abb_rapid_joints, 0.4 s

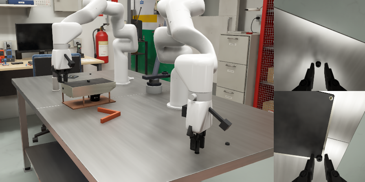R joints 50 28 -22 96 12 58 -82, 558 -29 141, 0 0 -100, 97 26 0, 25. L joints -36 33 -25 108 20 43 -142, 351 803 42, 0 0 -100, 94 34 0, 25. Camera 983 1499 439, -48 -84 -23, -87 50 0
T_ROB_R: MoveAbsJ [49.8,27.9,-22.2,96.4,11.9,58.1,-81.6], vmax, fine, tool0;
T_ROB_R: g_MoveTo 24.6;
T_ROB_L: MoveAbsJ [-35.5,33.0,-25.1,107.9,19.6,43.1,-141.6], vmax, fine, tool0;
T_ROB_L: g_MoveTo 24.6;

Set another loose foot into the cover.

T_ROB_L: MoveAbsJ [-36.1,34.3,-24.4,108.6,20.4,41.2,-142.1], vmax, fine, tool0;
T_ROB_L: g_MoveTo 9.6;
